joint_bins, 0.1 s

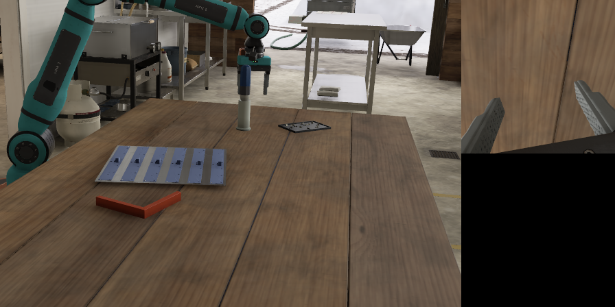R joints -2 18 88 0 74 -93, 827 33 93, -1 0 -100, -99 -10 1, 79. Base. Camera 667 -2103 502, 4 96 -29, 100 -3 3

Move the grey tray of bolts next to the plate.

130 131 124 128 128 140 192 128 128 128
